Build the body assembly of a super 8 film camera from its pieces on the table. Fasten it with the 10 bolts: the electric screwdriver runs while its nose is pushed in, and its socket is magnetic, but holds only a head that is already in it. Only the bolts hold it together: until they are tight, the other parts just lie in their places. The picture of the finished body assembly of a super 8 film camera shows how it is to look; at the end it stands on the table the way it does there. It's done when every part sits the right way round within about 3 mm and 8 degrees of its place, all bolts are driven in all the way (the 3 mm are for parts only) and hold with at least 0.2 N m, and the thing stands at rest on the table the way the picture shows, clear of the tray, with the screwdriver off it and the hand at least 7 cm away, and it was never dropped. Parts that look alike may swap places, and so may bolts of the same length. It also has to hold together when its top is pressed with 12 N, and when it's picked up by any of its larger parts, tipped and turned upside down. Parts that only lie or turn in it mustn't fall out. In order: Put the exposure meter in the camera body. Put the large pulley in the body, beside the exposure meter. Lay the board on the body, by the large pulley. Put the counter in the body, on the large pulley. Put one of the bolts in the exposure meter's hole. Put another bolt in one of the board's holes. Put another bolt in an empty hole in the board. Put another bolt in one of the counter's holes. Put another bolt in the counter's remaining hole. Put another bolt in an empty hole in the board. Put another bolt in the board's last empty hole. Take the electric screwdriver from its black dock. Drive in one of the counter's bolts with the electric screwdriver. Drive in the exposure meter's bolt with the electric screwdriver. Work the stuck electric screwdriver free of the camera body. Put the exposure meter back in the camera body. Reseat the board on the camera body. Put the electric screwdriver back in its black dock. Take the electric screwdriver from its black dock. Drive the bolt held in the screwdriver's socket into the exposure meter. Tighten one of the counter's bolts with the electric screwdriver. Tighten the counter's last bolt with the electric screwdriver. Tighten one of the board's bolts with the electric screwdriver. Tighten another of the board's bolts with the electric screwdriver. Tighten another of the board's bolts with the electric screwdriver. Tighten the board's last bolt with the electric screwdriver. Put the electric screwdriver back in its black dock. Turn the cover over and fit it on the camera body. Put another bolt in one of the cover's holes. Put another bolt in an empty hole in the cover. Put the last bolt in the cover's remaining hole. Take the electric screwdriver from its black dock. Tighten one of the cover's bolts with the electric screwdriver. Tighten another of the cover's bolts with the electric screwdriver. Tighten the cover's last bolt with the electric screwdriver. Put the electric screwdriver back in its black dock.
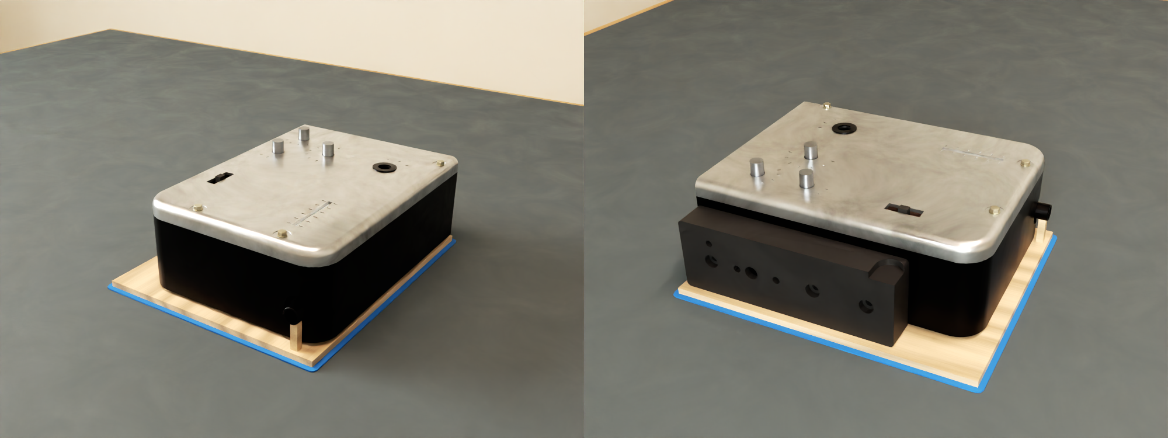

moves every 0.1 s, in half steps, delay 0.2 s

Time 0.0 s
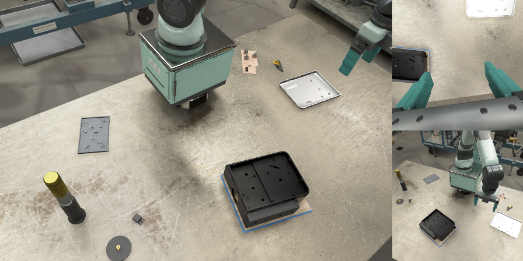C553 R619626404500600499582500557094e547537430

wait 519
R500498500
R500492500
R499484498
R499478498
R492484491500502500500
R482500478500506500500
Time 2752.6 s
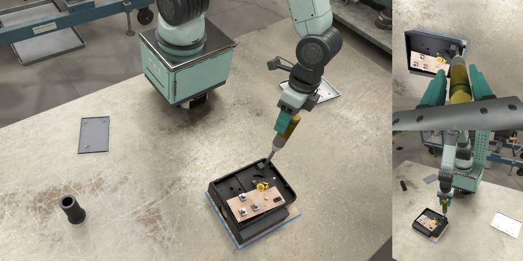C553 R569648367499599490564509576042e529533415

hold
hold
hold
hold
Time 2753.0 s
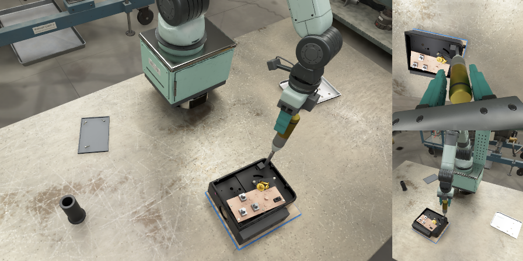C553 R569648367499599490564509576042e529533415

hold
hold
hold
hold
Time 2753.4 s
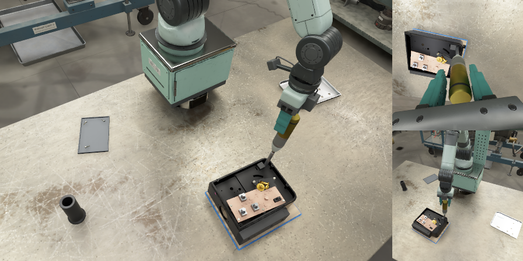C553 R569648367499599490564509576042e529533415

hold
hold
hold
hold
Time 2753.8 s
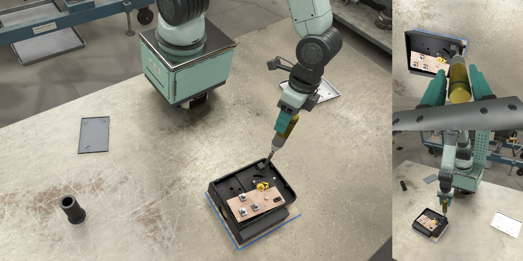C553 R569648367499599490564509576042e529533415

hold
hold
hold
hold
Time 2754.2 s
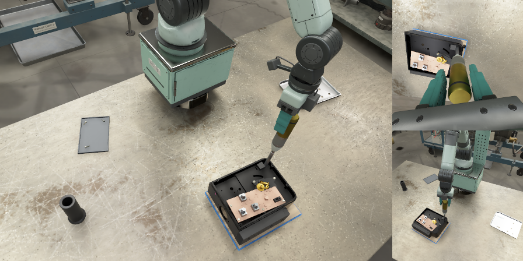C553 R569648367499599490564509576042e529533415

hold
hold
hold
hold
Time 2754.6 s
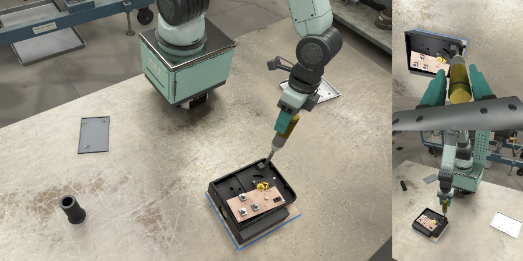C553 R569648367499599490564509576042e529533415

hold
hold
hold
hold
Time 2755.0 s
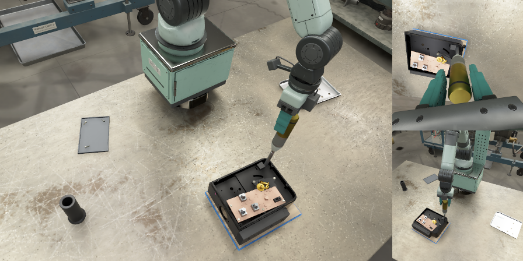C553 R569648367499599490564509576042e529533415

hold
hold
hold
hold
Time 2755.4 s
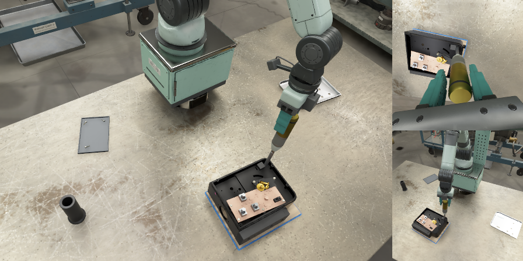C553 R569648367499599490564509576042e529533415

hold
hold
hold
hold
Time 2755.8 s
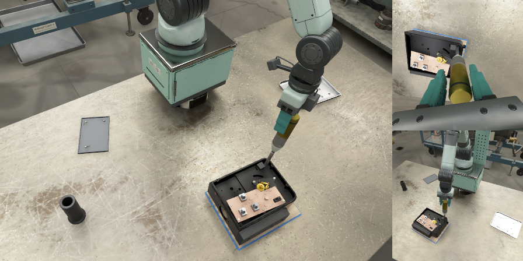C553 R569648367499599490564509576042e529533415

hold
hold
hold
hold
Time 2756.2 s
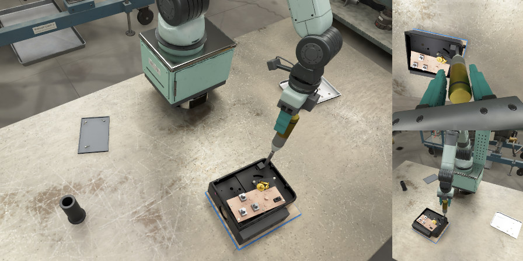C553 R569648367499599490564509576042e529533415

hold
hold
hold
hold
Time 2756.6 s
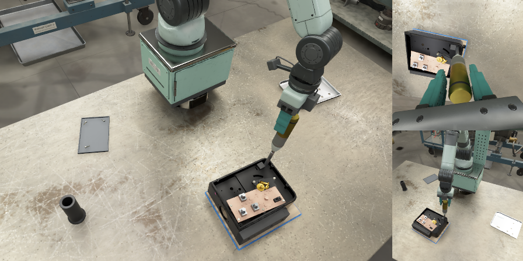C553 R569648367499599490564509576042e529533415

hold
hold
hold
hold
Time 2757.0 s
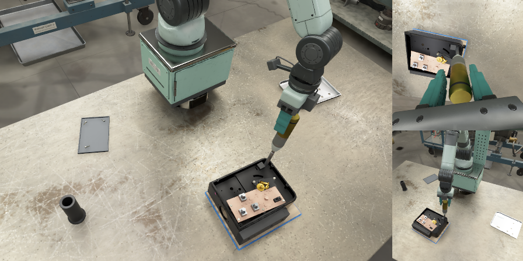C553 R569648367499599490564509576042e529533415

hold
hold
hold
hold
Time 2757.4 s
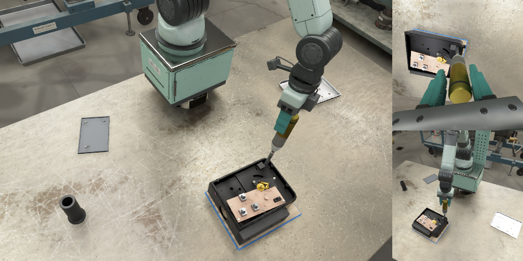C553 R569648367499599490564509576042e529533415

hold
hold
hold
hold
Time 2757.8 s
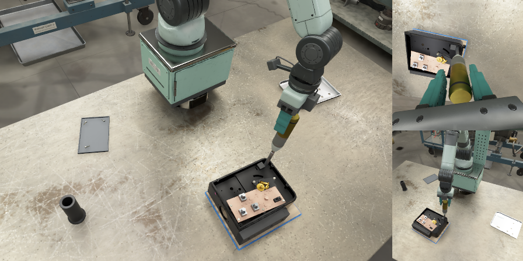C553 R569648367499599490564509576042e529533415

hold
hold
hold
hold
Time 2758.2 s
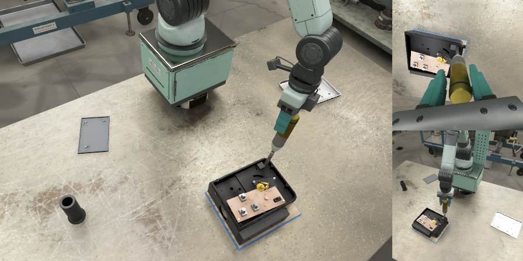C553 R569648367499599490564509576042e529533415

hold
hold
hold
hold
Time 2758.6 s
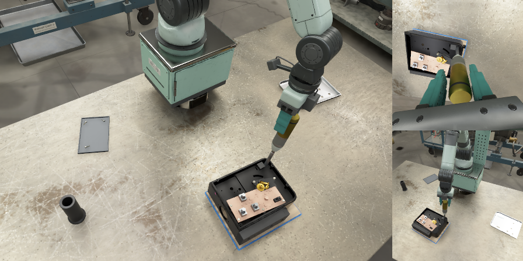C553 R569648367499599490564509576042e529533415

hold
hold
hold
hold
